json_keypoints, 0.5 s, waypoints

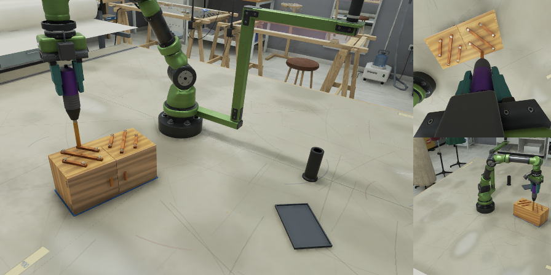R 434 -26 1050, 1 2 -100, 91 -42 0, 37. Camera 879 607 1348, -75 -42 -51, -52 85 6
{"arm": {"points": [432.1, -28.8, 1169.6, 408.1, -14.3, 1049.5, 459.6, -38.2, 1049.7]}}

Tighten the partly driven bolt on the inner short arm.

{"arm": {"points": [432.5, -25.0, 1187.1, 412.2, -13.3, 1067.1, 454.6, -33.0, 1067.1]}}
